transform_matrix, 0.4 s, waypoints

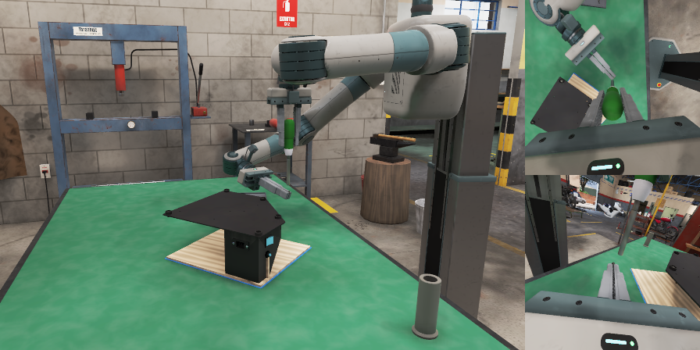R 474 54 104, -70 66 -27, 66 74 9, 2. L 469 69 280, 0 -1 -100, -97 -26 0, 36. Base. Camera 579 1355 486, -2 -97 -24, -100 2 0
right matrix: -0.258 0.664 -0.701 0.474 0.113 0.742 0.661 0.054 0.960 0.091 -0.266 0.104; gripper: 0.002
left matrix: 0.256 -0.967 -0.003 0.469 -0.967 -0.256 -0.006 0.069 0.005 0.004 -1.000 0.280; gripper: 0.036
base: 0.000 0.000 0.000

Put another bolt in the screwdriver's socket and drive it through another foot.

right matrix: -0.131 0.704 -0.698 0.473 0.128 0.711 0.692 0.073 0.983 0.002 -0.183 0.103; gripper: 0.000
left matrix: 0.256 -0.967 0.002 0.469 -0.967 -0.256 -0.002 0.069 0.003 -0.001 -1.000 0.280; gripper: 0.026
